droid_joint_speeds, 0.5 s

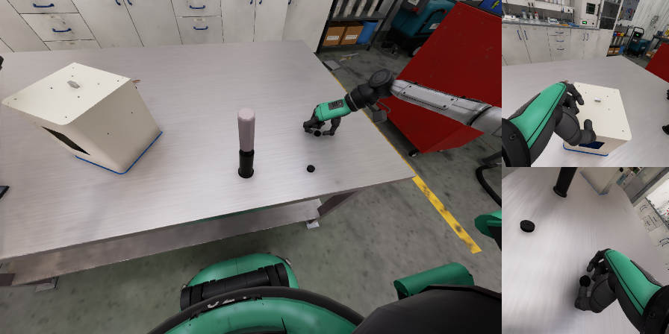R joints 82 71 -84 81 122 -61 -75, 524 -361 3, 0 0 -100, 34 94 0, 20, tips 17 23 106, 17 72 107, 6 43 74, -10 40 66, -21 39 60. L joints 50 53 2 81 94 -89 10, 562 365 245, -9 -69 -72, -99 15 -3, 20, tips 17 -22 107, 17 -71 107, 6 -43 74, -10 -40 66, -21 -39 59. Torso joints 173. Base. Camera 169 -18 440, 51 -15 -85, -21 -98 5

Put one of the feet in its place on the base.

[-0.02, -0.02, 0.00, -0.02, 0.00, 0.02, -0.02, 0.79, 0.000, 0.000, 0.000, 0.000, 0.000, 0.000, 0.000, 0.000, 0.000, 0.000, 0.000, 0.000, 0.000, 0.000, 0.000, 0.00, 0.00, 0.00, 0.00, 0.00, 0.00, 0.00, 0.79, 0.000, 0.000, 0.000, 0.000, 0.000, 0.000, 0.000, 0.000, 0.000, 0.000, 0.000, 0.000, 0.000, 0.000, 0.000, 0.000, 0.000, 0.000, 0.000]
